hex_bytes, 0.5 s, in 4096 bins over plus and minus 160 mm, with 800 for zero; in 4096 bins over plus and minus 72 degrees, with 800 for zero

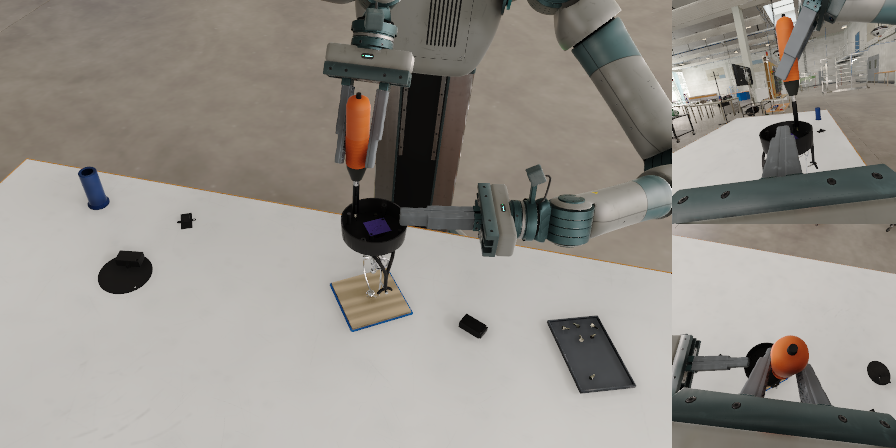R 27 546 734, -15 82 -55, -97 0 25, 36. L 113 649 711, -100 3 8, 8 0 100, 0. Base. Camera 1626, 0 68 73, 100 1 0

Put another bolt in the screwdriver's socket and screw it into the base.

7EE808823800800800CB07FA8007FC800800800FFF800800800
